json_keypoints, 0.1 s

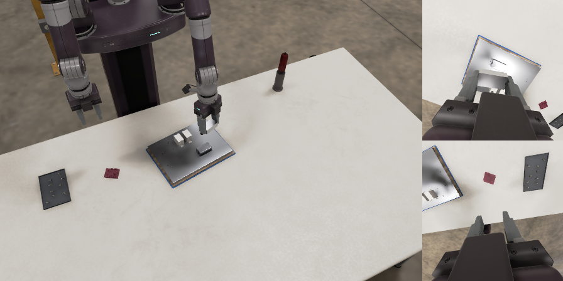R 393 -251 248, 0 0 -100, 0 -100 0, 45. L 512 133 150, 14 -1 -99, 39 -92 6, 58. Base. Camera 1300 -242 1193, -55 27 -79, 42 91 2
{"right": {"points": [393.1, -251.8, 368.4, 392.7, -219.1, 248.5, 393.0, -283.6, 248.3]}, "left": {"points": [495.4, 134.0, 269.1, 527.1, 96.6, 152.8, 496.7, 168.8, 147.8]}, "base": [0.0, 0.0, 0.000]}

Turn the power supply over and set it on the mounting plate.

{"right": {"points": [392.7, -250.7, 368.0, 392.0, -218.1, 248.1, 392.2, -282.6, 247.9]}, "left": {"points": [491.2, 99.4, 258.7, 504.0, 67.3, 138.8, 479.5, 131.2, 138.6]}, "base": [-0.1, 0.0, 0.000]}
